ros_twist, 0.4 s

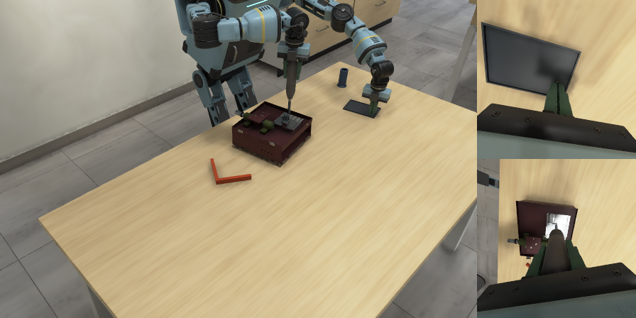R 482 -190 1054, 1 0 -100, 87 49 0, 36. L 636 225 776, 0 0 -100, 97 25 -1, 2. Base. Camera 1332 -1324 1768, -55 55 -62, 71 70 0

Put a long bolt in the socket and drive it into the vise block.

right_twist: {linear: {x: 0.002, y: -0.002, z: -0.001}, angular: {x: 0.00, y: 0.00, z: 0.00}}
right_gripper: {position: 0.000}
left_twist: {linear: {x: 0.000, y: 0.000, z: 0.000}, angular: {x: 0.00, y: 0.00, z: 0.00}}
left_gripper: {position: 0.000}
cmd_vel: {linear: {x: 0.000, y: 0.000}, angular: {z: 0.000}}
